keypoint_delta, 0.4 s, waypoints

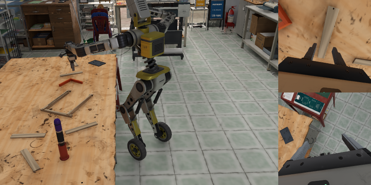R -49 615 2476, -28 91 32, 76 0 65, 110. L -593 850 2065, 0 100 0, -40 0 92, 52. Base. Camera 1664, -1 47 88, 100 2 0

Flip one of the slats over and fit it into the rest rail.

R500500500 L505541502502501500500500499 B500500500
